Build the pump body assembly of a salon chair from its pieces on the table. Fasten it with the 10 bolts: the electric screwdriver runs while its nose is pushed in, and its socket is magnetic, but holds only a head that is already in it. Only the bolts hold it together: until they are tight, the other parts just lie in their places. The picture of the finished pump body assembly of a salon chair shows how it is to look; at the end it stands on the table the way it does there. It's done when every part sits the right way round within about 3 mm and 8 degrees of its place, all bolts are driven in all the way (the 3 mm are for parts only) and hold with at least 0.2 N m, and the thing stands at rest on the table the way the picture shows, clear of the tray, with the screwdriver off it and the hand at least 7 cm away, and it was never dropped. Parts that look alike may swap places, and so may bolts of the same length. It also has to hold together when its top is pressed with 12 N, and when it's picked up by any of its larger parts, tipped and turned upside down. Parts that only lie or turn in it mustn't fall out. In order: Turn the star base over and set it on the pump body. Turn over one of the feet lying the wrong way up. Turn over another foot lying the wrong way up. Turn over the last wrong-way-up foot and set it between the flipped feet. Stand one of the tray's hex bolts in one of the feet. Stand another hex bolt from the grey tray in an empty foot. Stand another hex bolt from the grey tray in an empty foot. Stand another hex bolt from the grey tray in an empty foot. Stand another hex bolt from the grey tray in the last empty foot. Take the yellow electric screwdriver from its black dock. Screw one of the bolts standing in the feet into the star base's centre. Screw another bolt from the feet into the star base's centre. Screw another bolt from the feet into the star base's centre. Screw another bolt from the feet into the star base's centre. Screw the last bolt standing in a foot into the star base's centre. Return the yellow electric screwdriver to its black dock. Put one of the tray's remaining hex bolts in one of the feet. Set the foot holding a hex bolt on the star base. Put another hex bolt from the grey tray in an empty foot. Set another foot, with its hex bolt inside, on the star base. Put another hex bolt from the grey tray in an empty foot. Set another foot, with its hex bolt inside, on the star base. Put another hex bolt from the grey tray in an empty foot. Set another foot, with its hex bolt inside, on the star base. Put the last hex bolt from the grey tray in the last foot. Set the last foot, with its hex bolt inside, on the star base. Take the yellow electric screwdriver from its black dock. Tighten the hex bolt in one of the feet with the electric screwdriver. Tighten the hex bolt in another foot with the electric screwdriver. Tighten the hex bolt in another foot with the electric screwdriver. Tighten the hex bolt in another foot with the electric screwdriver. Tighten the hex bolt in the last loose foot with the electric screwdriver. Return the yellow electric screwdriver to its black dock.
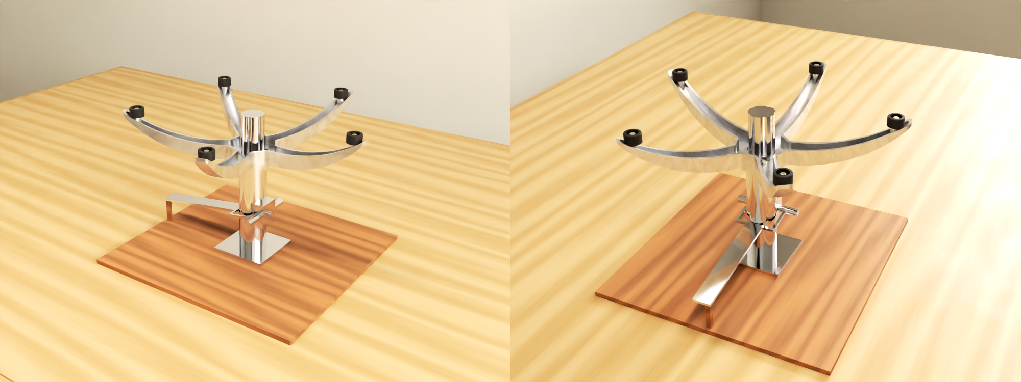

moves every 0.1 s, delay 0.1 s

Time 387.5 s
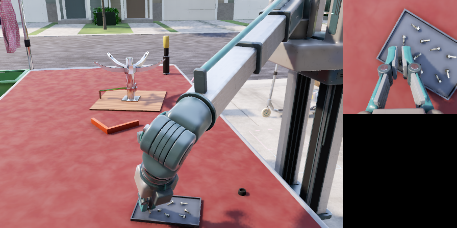C522 R492605387478587544591501542006e516552384

R553491503498484499500
R557494504498481499500
R559495504499479499500
R559497504499477500500
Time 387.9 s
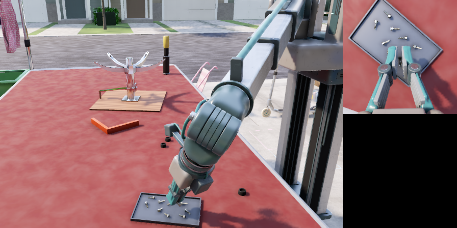C522 R507602389472588539583502556006e531549388

R558498504499476500500
R557500504499475500500
R557501503500475500500
R557503504501476501500
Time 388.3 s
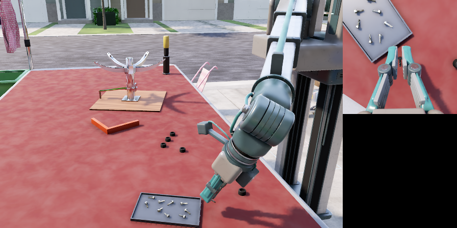C522 R526602390463588529565502576006e552548395

R558505504501478501500
R555507504501481501500
R551508504501484501500
R544509503501488501500
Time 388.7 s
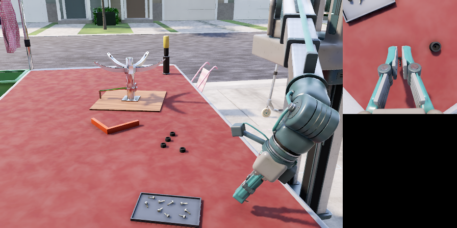C522 R546603392455587520543502590006e577550404

R537510502501490501500
R526512501
R516514501
R507512501
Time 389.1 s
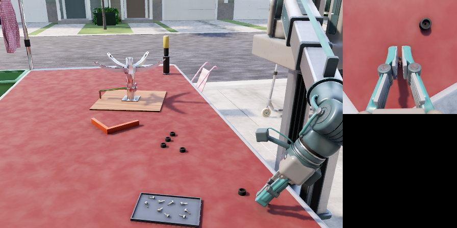C522 R556607393452586516535502594006e587553407

hold
R501503500
hold
R500500500500499500500
R500500500
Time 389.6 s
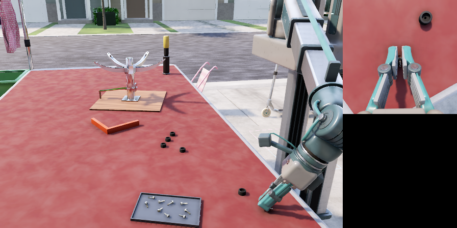C522 R556609393453587516535501594006e587555407

hold
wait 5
R500501500
R500502500
R500503500
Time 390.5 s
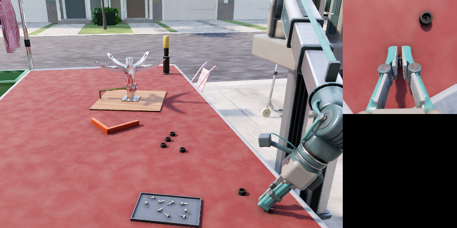C522 R556609393452587516534501594006e588555407

R500503500
R500503500
hold
R500500500
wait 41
R500500500500500500515
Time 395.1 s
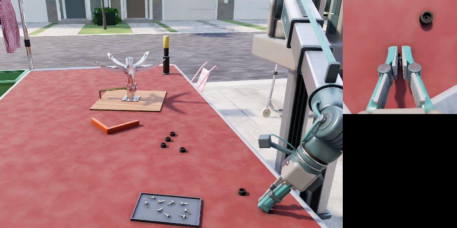C522 R556610393452587516534501594006e588555407

R500500500500500500506
hold
hold
hold
